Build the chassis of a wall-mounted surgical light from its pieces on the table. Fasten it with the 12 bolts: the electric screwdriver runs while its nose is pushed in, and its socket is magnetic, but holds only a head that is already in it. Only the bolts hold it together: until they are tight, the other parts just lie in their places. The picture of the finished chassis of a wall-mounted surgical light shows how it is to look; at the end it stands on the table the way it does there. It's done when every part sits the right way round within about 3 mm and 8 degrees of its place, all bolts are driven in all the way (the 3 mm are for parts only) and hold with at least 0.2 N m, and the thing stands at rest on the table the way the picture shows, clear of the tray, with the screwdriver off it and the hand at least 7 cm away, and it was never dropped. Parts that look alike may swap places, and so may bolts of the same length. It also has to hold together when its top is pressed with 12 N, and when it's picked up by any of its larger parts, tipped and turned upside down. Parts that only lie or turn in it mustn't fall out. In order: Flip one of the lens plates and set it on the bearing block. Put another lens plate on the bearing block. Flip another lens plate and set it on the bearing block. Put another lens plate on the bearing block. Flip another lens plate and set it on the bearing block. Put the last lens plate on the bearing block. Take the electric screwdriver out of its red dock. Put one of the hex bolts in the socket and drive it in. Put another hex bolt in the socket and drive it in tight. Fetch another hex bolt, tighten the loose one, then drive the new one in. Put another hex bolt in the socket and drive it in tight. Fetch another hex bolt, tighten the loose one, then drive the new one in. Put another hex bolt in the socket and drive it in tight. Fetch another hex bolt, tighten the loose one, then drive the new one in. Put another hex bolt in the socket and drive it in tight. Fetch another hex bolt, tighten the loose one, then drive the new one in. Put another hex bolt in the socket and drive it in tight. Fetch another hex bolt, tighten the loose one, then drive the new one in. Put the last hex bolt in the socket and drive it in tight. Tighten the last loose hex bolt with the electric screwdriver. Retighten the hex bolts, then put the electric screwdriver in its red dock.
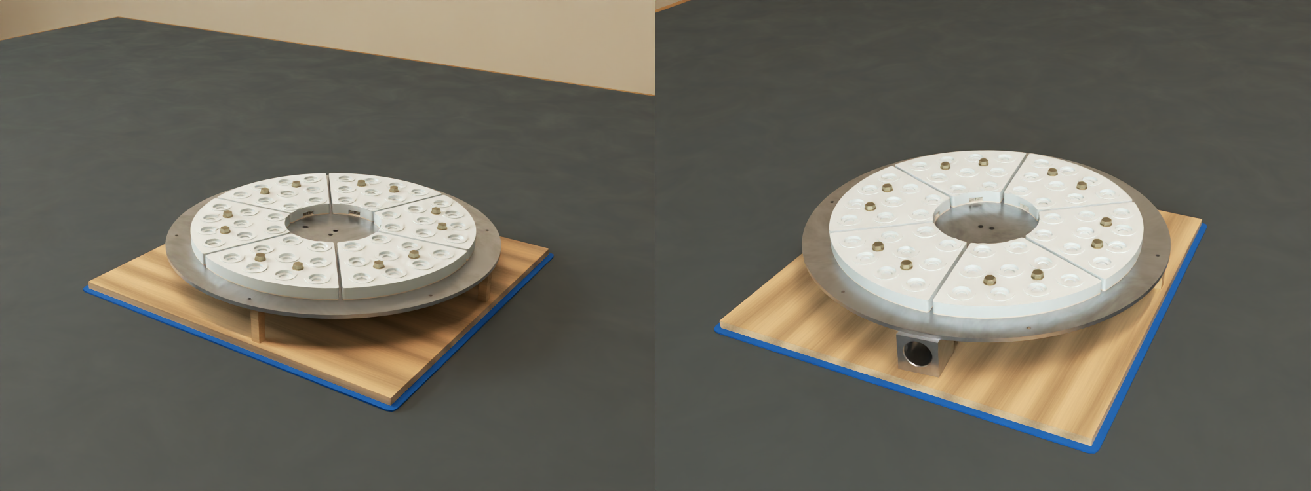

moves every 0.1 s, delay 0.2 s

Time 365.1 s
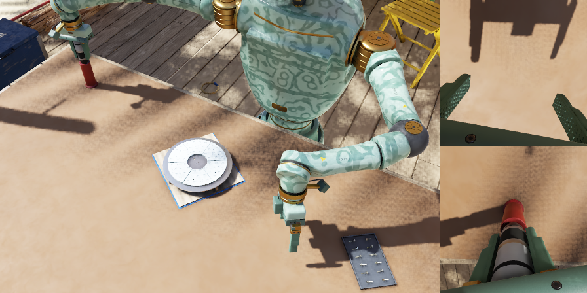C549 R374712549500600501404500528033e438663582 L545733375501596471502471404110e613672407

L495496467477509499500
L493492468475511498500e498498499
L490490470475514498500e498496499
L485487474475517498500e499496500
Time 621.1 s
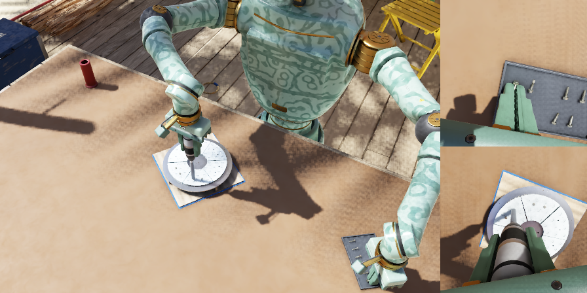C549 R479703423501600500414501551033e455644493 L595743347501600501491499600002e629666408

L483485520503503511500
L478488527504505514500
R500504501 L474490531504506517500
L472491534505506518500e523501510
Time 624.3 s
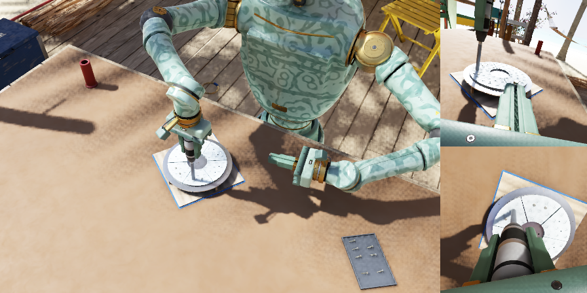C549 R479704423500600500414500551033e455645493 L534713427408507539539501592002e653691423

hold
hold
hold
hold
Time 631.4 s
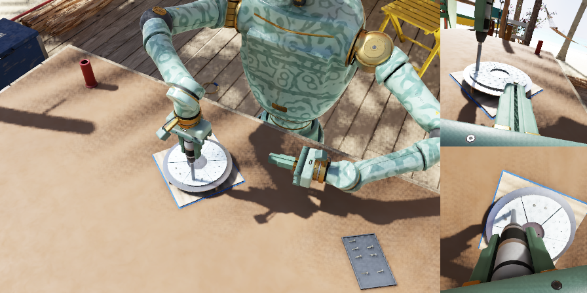C549 R479705423500600500414500551033e455646492 L534713427408508539539501592002e653691423

hold
hold
hold
hold
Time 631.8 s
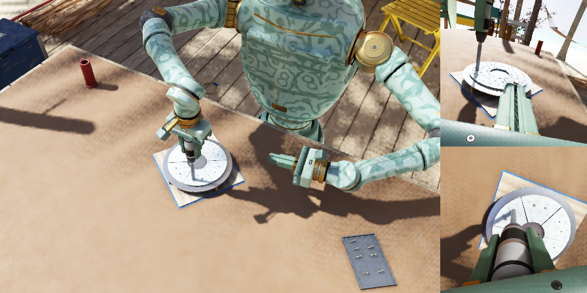C549 R479705423500600500414500551033e455646493 L534713427408508539539501592002e653691423

hold
hold
hold
hold
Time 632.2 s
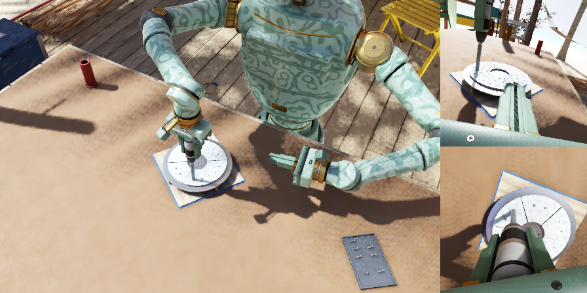C549 R479705423500600500414500551033e455646493 L534713427408508539539501592002e653691423

hold
hold
hold
hold
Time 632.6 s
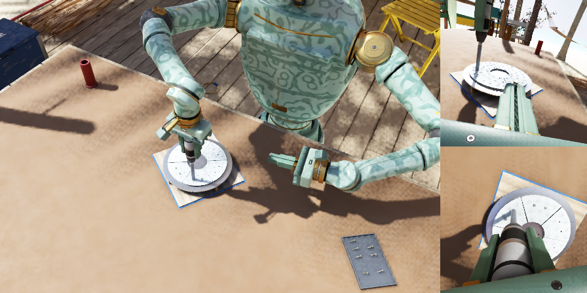C549 R479705423500600500414500551033e455646493 L534713427408508539539501592002e653691423

hold
hold
hold
hold
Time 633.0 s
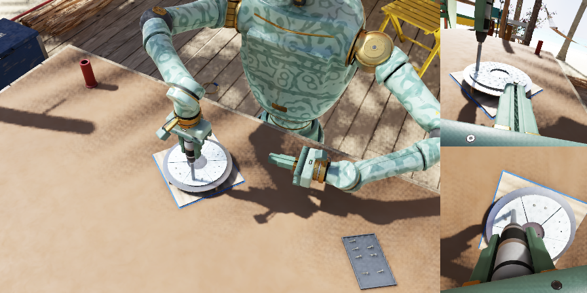C549 R479705423500600500414500551033e455646493 L534713427408508539539501592002e653691423

hold
hold
hold
hold
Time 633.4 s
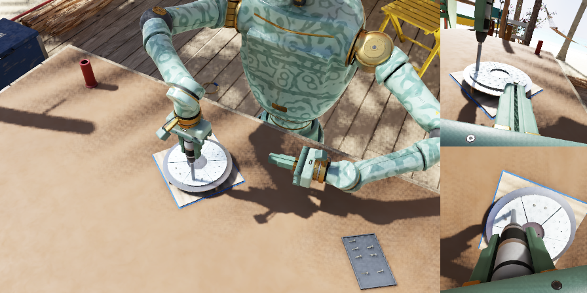C549 R479705423500600500414500551033e455646493 L534713427408508539539501592002e653691423

hold
hold
hold
hold
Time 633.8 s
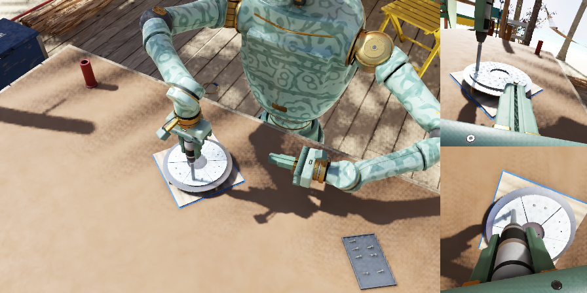C549 R479705423500600500414500551033e455646493 L534713427408508539539501592002e653691423

hold
hold
hold
hold
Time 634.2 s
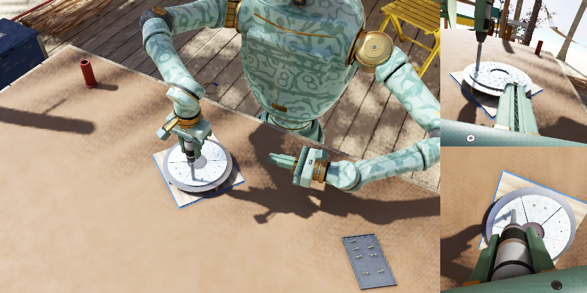C549 R479705423500600500414500551033e455646493 L534713427408508539539501592002e653691423

hold
hold
hold
hold
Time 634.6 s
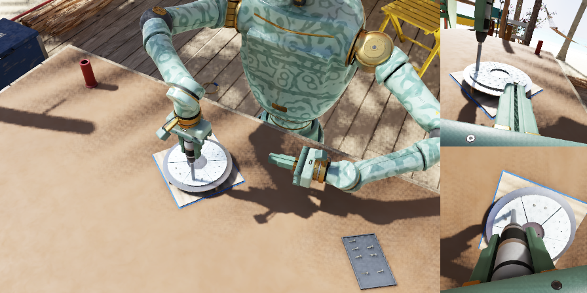C549 R479705423500600500414500551033e455646493 L534713427408508539539501592002e653691423

hold
hold
hold
hold
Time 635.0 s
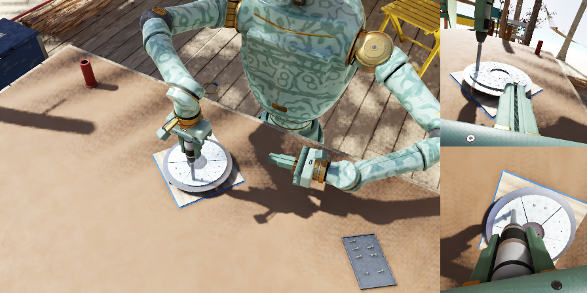C549 R479705423500600500414500551033e455646493 L534713427408508539539501592002e653691423

hold
hold
hold
hold
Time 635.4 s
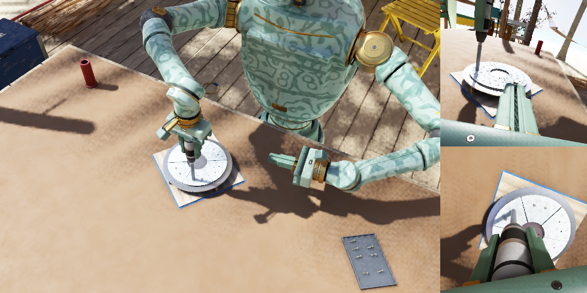C549 R479705423500600500414500551033e455646493 L534713427408508539539501592002e653691423

hold
hold
hold
hold
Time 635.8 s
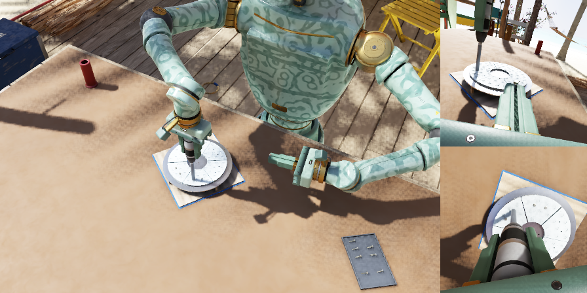C549 R479705423500600500414500551033e455646493 L534713427408508539539501592002e653691423

hold
hold
hold
R499503500
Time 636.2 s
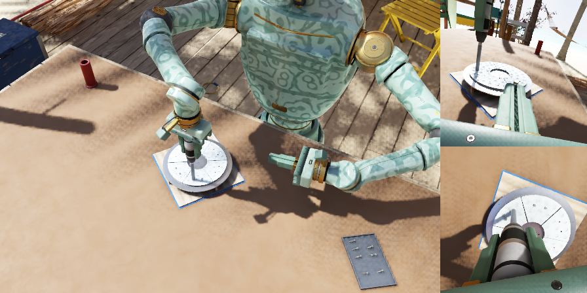C549 R479705423500600500414500551033e455646493 L534713427408508539539501592002e653691423

R500501500
R500498500
R500495501
R500493501
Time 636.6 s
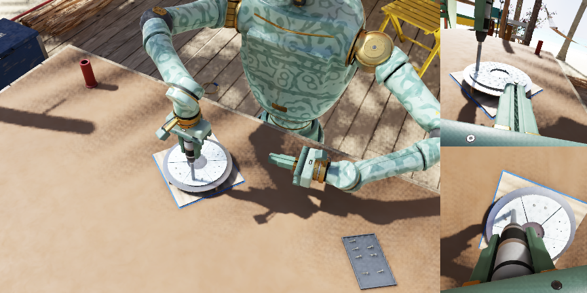C549 R479704423501600500414500551033e455645492 L534713427408508539539501592002e653691423

R500491501
R501488501
R507492501
R512495501
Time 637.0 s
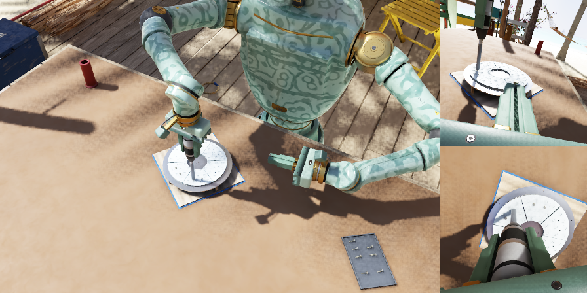C549 R479702423501600500414500551033e456644493 L534713427408508539539501592002e653691423

R516498502
R515500502
R510502501
R504504501
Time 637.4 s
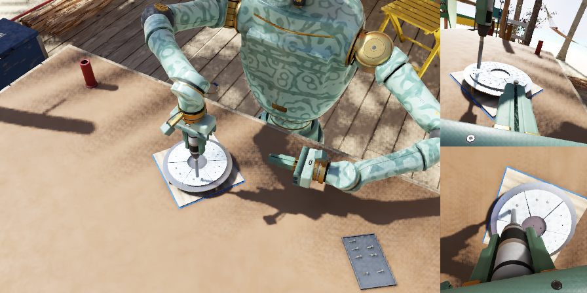C549 R483700424500600500414500551033e457642492 L534713427408508539539501592002e653691423

R501504501
R500503501
R500502501
R500502501
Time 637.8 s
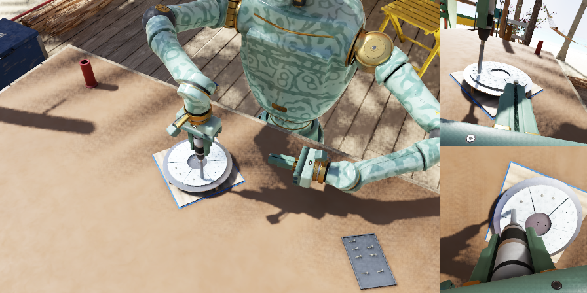C549 R486702424500600500414500551033e458643491 L534713427408508539539501592002e653691423

R500502501
R500503500
R500504500 L500500500
hold
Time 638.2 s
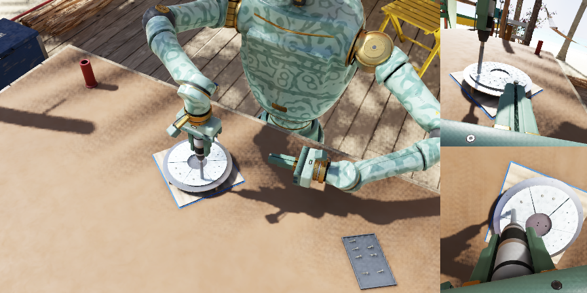C549 R486703424500600500414500551033e457643491 L534713427408508539539501592002e653691423

R500503501
hold
R500503501
R500502501
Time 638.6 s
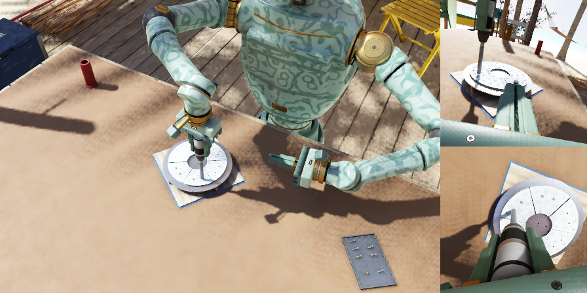C549 R486703424500600500414500551033e457644491 L534713427408508539539501592002e653691423

hold
R500503501
hold
R500503501
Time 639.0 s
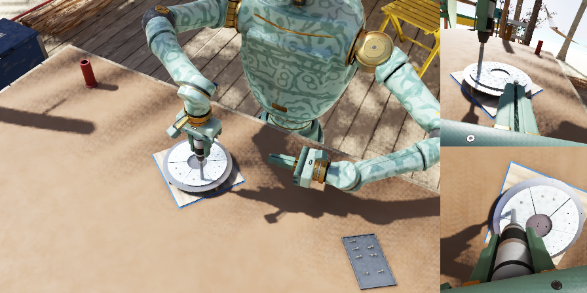C549 R486704424500600499414501551033e457644491 L534713427408508539539501592002e653691423

R500503501
R500504501
hold
R500504501
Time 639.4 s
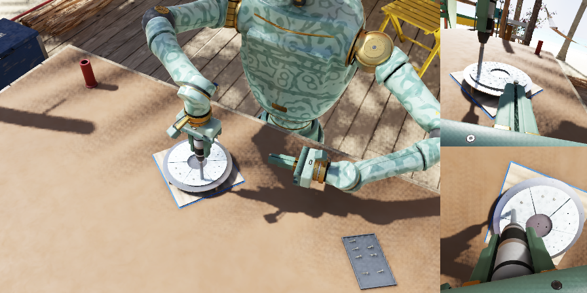C549 R486704424500600499414501551033e457644491 L534713427408508539539501592002e653691423

R500504501
R500505501
hold
hold
